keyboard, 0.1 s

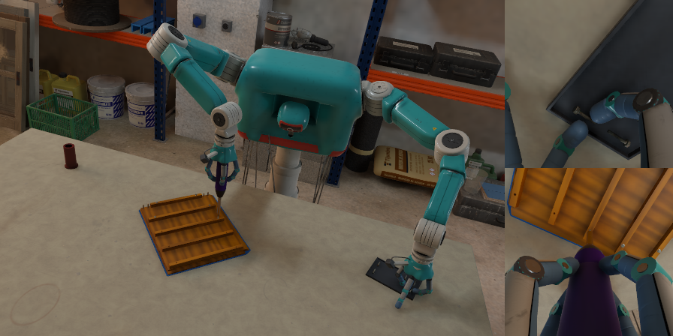R -11 730 1085, 1 100 -1, -14 1 99, 29, tips 0 -21 122, 21 0 122, 0 22 122, -21 0 122. L 580 912 856, 6 100 -6, -74 8 66, 8, tips 0 11 111, 95 0 110, 0 -11 110, -96 0 108. Base. Camera 915, 6 53 85, 99 -12 0

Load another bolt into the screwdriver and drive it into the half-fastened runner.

R> x15
